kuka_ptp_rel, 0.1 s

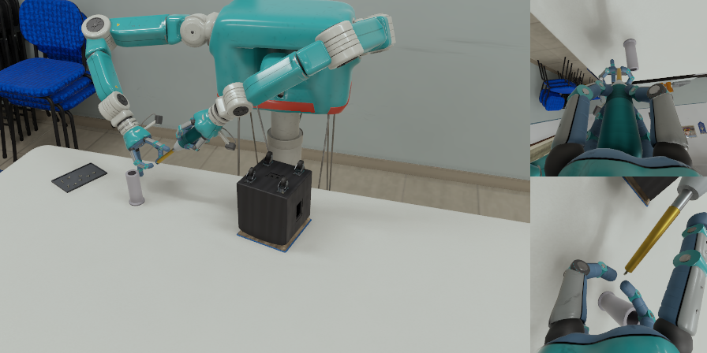R joints 13 90 -43 118 -61 28 -152, 360 -330 871, 31 64 -71, 91 -42 1, 11, tips 0 -12 111, 96 0 109, 0 12 111, -96 0 109. L joints 108 11 -106 83 -31 14 83, 373 -217 976, -8 -74 -67, 83 32 -45, 26, tips 0 20 122, 20 0 122, 0 -20 122, -21 0 122. Torso joints 459. Base. Camera 1589 264 1693, -82 -17 -55, -20 98 -1

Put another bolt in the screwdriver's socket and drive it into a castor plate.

R: PTP_REL {A1 0.08, A2 0.13, A3 -0.06, A4 -0.09, A5 0.10, A6 0.12, A7 0.27}
L: PTP_REL {A1 -0.02, A2 0.06, A3 0.02, A4 0.00, A5 -0.01, A6 0.06, A7 -0.03}
L: GRIP(11.3)
